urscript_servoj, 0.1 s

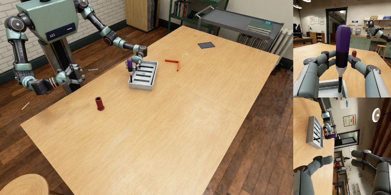R joints 19 24 93 108 -69 -60, 584 -155 276, 35 94 4, 11 -8 99, 40, tips 0 -29 129, 12 28 131, -12 28 131. L joints 34 14 55 103 -79 0, 662 148 172, 33 -94 2, -94 -33 1, 24, tips 0 20 146, 12 -21 146, -12 -21 146. Torso joints 651. Base. Camera 1371 -516 877, -45 53 -72, 77 64 -1
servoj([0.3396, 0.4218, 1.6247, 1.8877, -1.2051, -1.0396]) # right
rq_move(174) # right
set_thumb([0.000, -0.029, 0.129]) # right
set_index([0.012, 0.028, 0.131]) # right
set_middle([-0.012, 0.028, 0.131]) # right
servoj([0.5989, 0.2497, 0.9565, 1.7903, -1.3775, 0.0066]) # left
rq_move(206) # left
set_thumb([0.000, 0.020, 0.146]) # left
set_index([0.012, -0.021, 0.146]) # left
set_middle([-0.012, -0.021, 0.146]) # left
set_torso([0.651])
set_base([0.000, 0.000, 0.0000])

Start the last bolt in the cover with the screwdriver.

rq_move(173) # right
set_index([0.012, 0.028, 0.130]) # right
servoj([0.6003, 0.2489, 0.9458, 1.7924, -1.3798, -0.0032]) # left
rq_move(236) # left
set_thumb([0.000, -0.003, 0.136]) # left
set_index([0.012, -0.003, 0.140]) # left
set_middle([-0.012, -0.003, 0.139]) # left
